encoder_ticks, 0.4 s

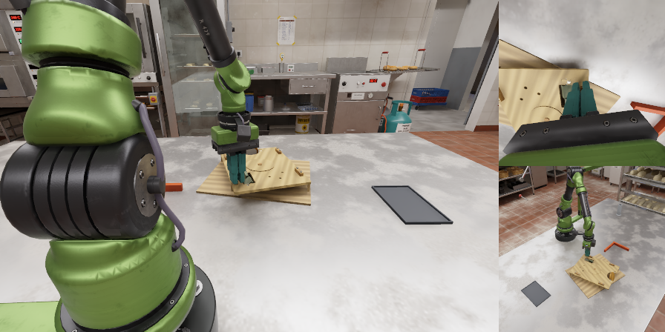R joints 1 18 -19 125 -3 44 -61, 312 -105 58, 0 0 -100, -39 92 0, 6. Camera -174 -122 314, 90 -2 -43, -3 -100 -1
2065,2253,1833,3472,2019,2553,1349,6

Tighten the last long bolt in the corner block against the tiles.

1957,2265,1721,3475,2076,2557,1706,6
